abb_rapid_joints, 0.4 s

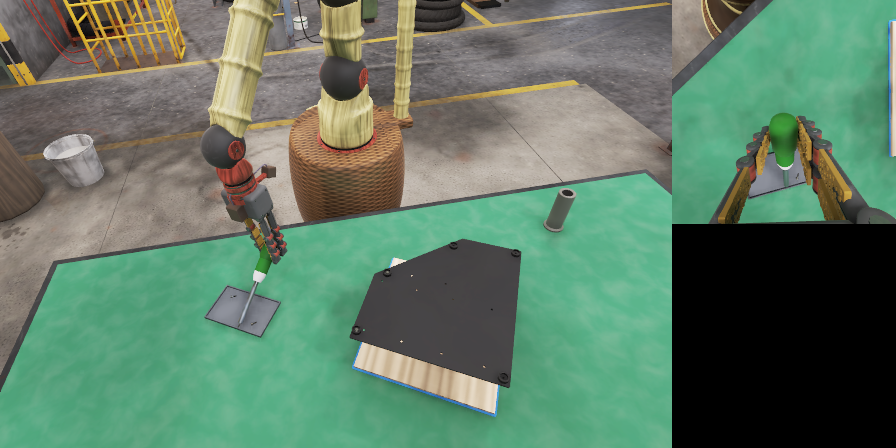R joints 40 -1 45 96 13 43 -8, 418 -268 97, 7 13 -99, 66 74 15, 35. Torso joints 136. Base. Camera 1067 -197 776, -71 10 -70, 20 98 -6
MoveAbsJ [39.8,-1.0,44.7,96.3,12.7,42.7,-8.0], vmax, fine, tool0;
g_MoveTo 35.2;
Set_torso [136.4];
Set_base [0.0,0.0,0.0];

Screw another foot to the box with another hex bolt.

MoveAbsJ [43.4,-1.1,45.3,96.1,21.6,44.4,-14.6], vmax, fine, tool0;
g_MoveTo 25.8;
Set_base [0.0,-0.2,0.0];
